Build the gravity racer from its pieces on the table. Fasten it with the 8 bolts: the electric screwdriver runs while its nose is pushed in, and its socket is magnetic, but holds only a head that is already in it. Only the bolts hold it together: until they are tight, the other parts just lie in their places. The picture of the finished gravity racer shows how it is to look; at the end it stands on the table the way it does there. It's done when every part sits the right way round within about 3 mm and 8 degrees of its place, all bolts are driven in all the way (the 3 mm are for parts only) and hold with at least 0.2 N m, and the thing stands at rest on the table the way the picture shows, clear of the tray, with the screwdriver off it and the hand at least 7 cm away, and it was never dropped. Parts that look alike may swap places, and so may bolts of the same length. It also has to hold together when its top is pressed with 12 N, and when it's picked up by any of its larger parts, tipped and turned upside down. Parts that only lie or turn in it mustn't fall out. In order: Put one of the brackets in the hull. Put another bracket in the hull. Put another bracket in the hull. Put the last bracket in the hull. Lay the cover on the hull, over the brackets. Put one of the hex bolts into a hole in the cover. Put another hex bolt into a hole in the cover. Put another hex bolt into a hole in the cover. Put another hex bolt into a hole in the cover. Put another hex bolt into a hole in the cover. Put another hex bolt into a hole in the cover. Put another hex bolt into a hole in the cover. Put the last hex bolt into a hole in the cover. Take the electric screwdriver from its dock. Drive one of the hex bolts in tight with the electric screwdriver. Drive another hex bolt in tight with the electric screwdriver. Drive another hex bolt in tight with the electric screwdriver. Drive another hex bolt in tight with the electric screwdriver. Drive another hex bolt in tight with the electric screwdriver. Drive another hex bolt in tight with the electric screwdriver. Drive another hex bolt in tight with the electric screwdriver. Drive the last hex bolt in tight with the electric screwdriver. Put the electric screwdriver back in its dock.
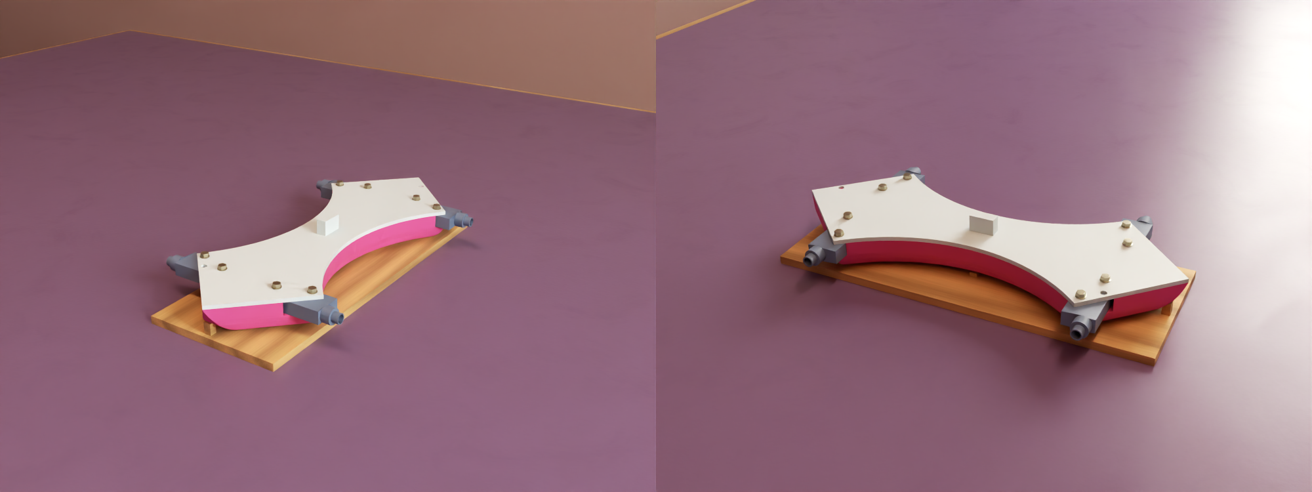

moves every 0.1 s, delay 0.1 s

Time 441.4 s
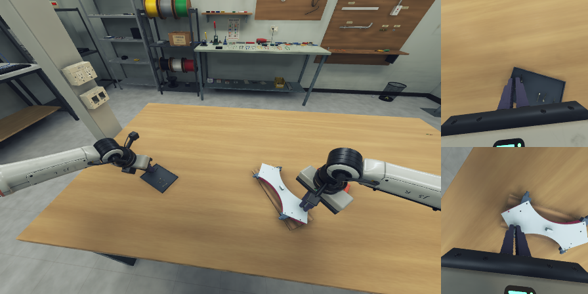C544 R577632310510599507448499586006e630554258 L420641357504590542599501488007e379554269 E500544

hold
L500505500500500500500
hold
hold
hold
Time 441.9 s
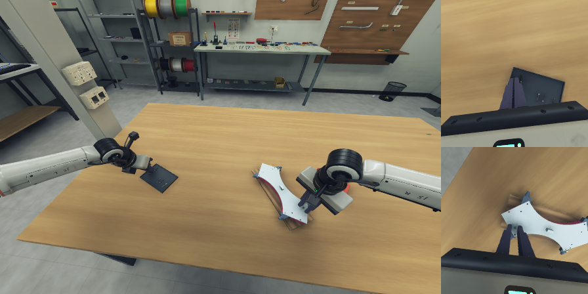C544 R577633309510599507448499586013e630554258 L420641357504590542599501488002e379554269 E500544

hold
hold
hold
hold
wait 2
R500500500
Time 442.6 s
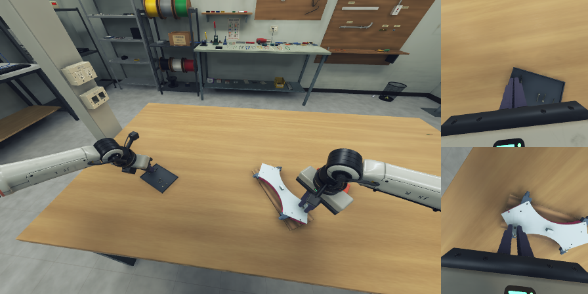C544 R577633309510599507448499586013e630554258 L420641357505590542599500488002e379554269 E500544

hold
hold
hold
hold
hold
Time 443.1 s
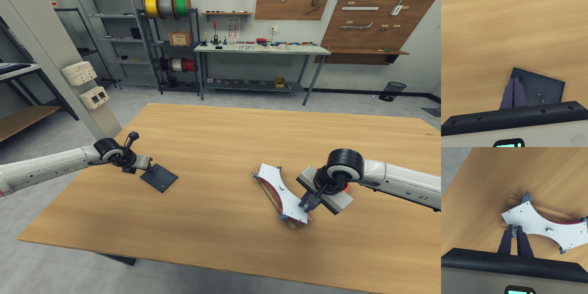C544 R577633309510599507448499586013e630554258 L420641357505590542599500488002e379554269 E500544

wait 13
R500499501 L499504499
R500494501 L499500499
R498487501501501500503 L500493499499499499500
R493479503503505502500 L506482499498497495500
R486474506505508504500 L515474499496494491500
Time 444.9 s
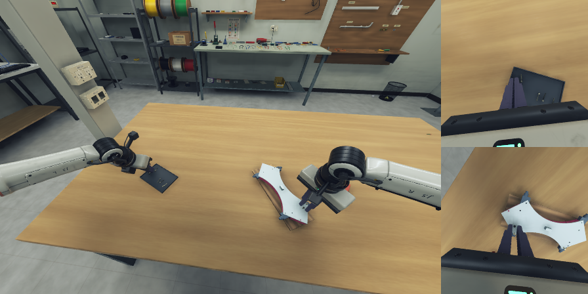C544 R577629309510599509450497586013e630553257 L420639356505591541599499490002e378553268 E500544

R475475511507512505500 L526474498494490488500
R464480516508515506500 L537478498492488485500
R457487519509516508500 L544485498490487483500
R454492521509516509500 L548491498489487483500
R453495521509516509500 L549494498489487483500
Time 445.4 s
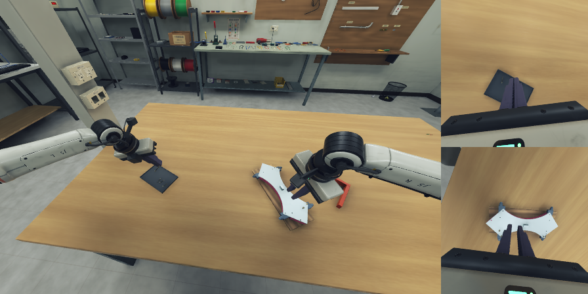C544 R559618318502598522475479595016e624556268 L439627356523592531595472513002e383553274 E500544

R453496522509516510500 L549495498488487484500
R453496522509515511500 L550496499487487485500e519505518
R453495522508515511500e473512523 L550497499487487485500
R454495523508515512500 L550496498486487486500
R453495523508515513500 L550495497485488486500
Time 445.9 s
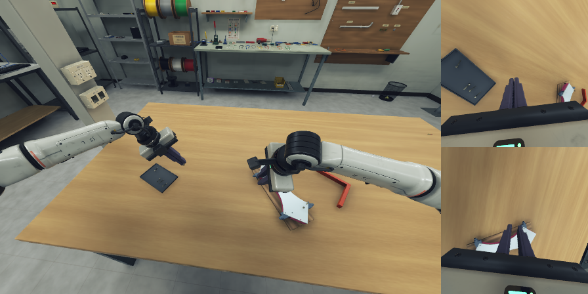C544 R536615328493593536506464593016e611562280 L464624355542589519579455541002e392555282 E500544

R453497523507515513500 L550495497485488487500
R454498523507514513500 L548497498484488488500
R459503523506512512500 L545499498485490489500
R467506522505510511500 L539502498487492491500
R478508517504506508500 L529503499492495495500
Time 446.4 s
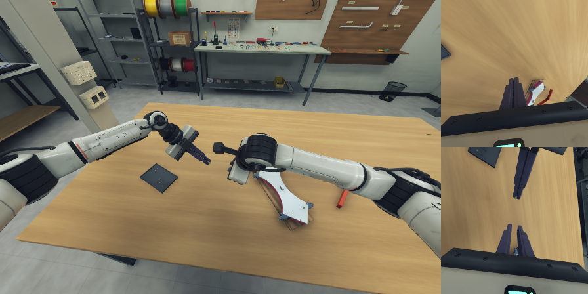C544 R510614341484585551540459582016e593570288 L491622353560580504555456571002e407561291 E500544

R488507511503503504500 L518503499496497497500
hold
R499502501 L501501500
R500501500
hold
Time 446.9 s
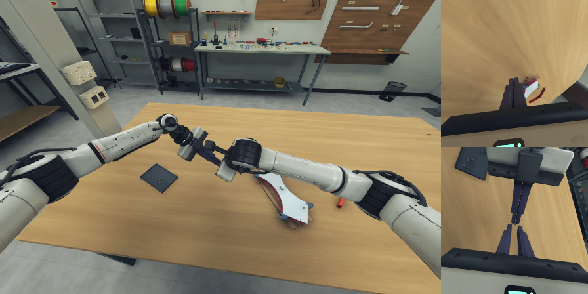C544 R504617347481581555548459577016e588574289 L500624353564577501548459577002e412563292 E500544

hold
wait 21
R500502502
R499505504500500501500
R498507505499499501500
R498508506
